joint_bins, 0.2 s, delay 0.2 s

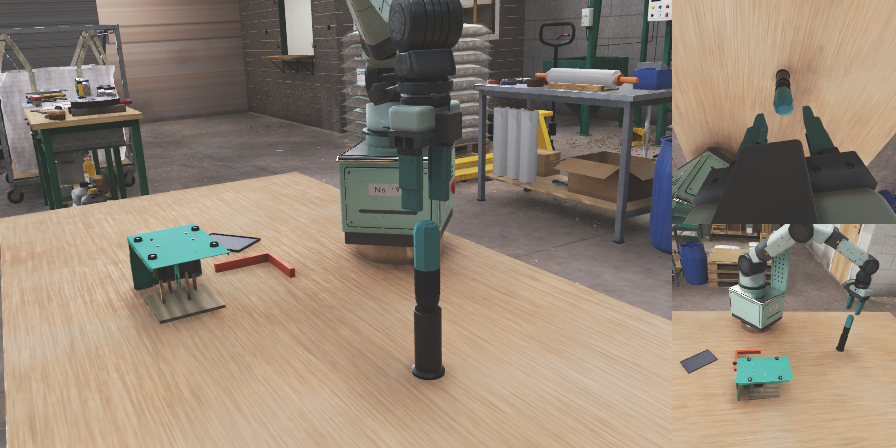R joints -84 47 37 80 -30 62 -29, -150 516 263, 1 0 -100, 42 91 1, 52. Camera -294 1335 479, 30 -91 -29, -95 -30 -5

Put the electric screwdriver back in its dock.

done
